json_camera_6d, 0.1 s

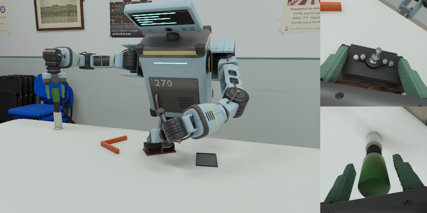R -544 -55 1351, 0 98 21, 89 -9 44, 60. L -3 134 1056, -25 27 93, 96 -6 28, 80. Base. Camera 397, 0 -98 -20
{"right": {"position": [-0.544, -0.055, 1.351], "rotation": [-0.454, -0.186, 0.871, 0.891, -0.091, 0.445], "gripper": 0.060}, "left": {"position": [-0.003, 0.134, 1.056], "rotation": [-0.128, -0.960, 0.249, 0.959, -0.055, 0.279], "gripper": 0.080}, "base": [0.000, 0.000, 0.000]}

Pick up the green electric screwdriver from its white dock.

{"right": {"position": [-0.544, -0.055, 1.351], "rotation": [-0.454, -0.187, 0.871, 0.891, -0.091, 0.445], "gripper": 0.028}, "left": {"position": [-0.003, 0.134, 1.056], "rotation": [-0.128, -0.960, 0.249, 0.959, -0.055, 0.278], "gripper": 0.064}, "base": [0.000, 0.000, 0.000]}
